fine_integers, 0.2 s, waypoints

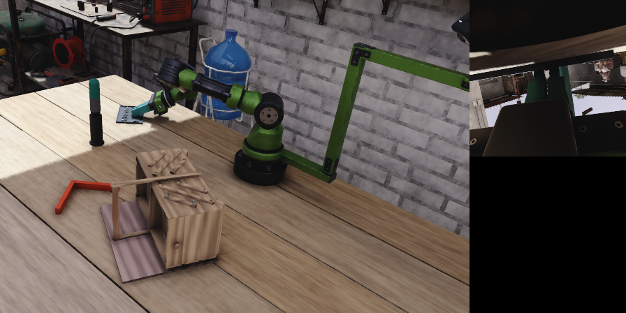R 50 -554 21, 59 -65 -48, 74 68 0, 6. Camera 1016 626 708, -71 -51 -49, -63 77 12
4996,-55439,2102,8498,19269,-5045,615

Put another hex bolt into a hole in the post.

5152,-55270,3259,8486,19335,-4971,13
